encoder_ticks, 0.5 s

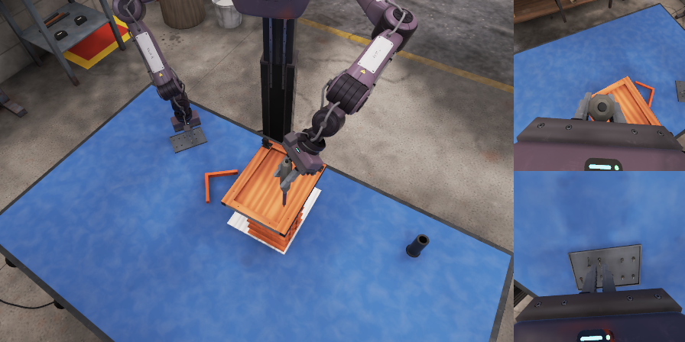R joints 56 50 -119 84 -33 -16 -93, 338 -301 38, -1 0 -100, 57 -82 -1, 9. L joints 77 36 -74 62 -60 4 61, 699 164 393, 37 -46 -81, -78 -63 0, 29. Torso joints 938. Base. Camera 1208 247 1186, -54 -16 -83, -23 97 -4
2687,2612,700,3004,1671,1865,987,9,2919,2459,1203,2750,1368,2095,2739,29,938,0,0,2048

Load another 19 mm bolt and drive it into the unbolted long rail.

2686,2613,700,3005,1671,1864,987,9,2891,2441,1190,2676,1406,2115,2688,0,938,0,0,2048
